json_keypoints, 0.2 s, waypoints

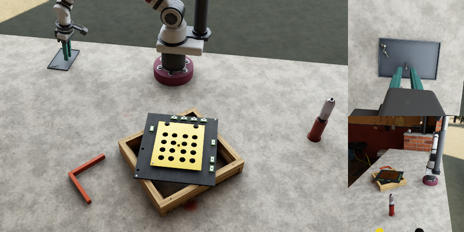R -14 -476 28, -1 -16 -99, -100 6 0, 18. Camera 1135 169 966, -67 -10 -73, -15 99 0
{"arm": {"points": [-13.6, -457.5, 146.9, 4.6, -477.5, 28.5, -33.6, -475.1, 28.4]}}

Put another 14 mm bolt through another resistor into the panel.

{"arm": {"points": [-13.6, -457.3, 138.7, 1.4, -477.1, 20.2, -29.8, -475.2, 20.1]}}
